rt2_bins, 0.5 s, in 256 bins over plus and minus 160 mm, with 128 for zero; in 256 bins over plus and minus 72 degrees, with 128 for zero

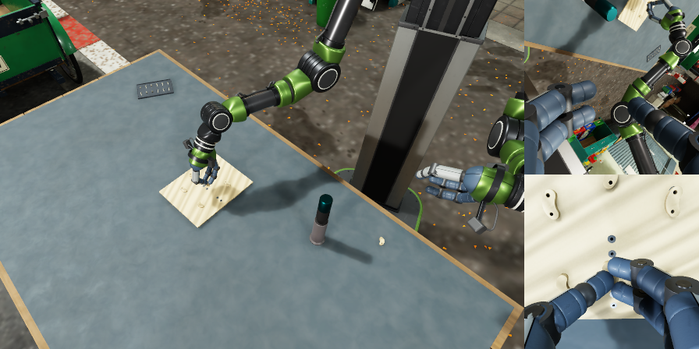R 525 -510 61, 0 -2 -100, -97 24 -1, 0, tips 0 -7 144, 12 6 146, -12 6 146. L 549 72 415, -31 -72 -62, 28 -70 66, 26, tips 0 22 146, 12 -21 147, -12 -21 147. Base. Camera 1097 -28 992, -56 -28 -78, -44 90 0

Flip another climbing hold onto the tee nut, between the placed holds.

0 127 127 128 128 128 126 255 128 128 128 128 128 128 128 128 128 128 128 128 128 128 128 202 128 128 128 128 128 128 128 128 128 128 128 128
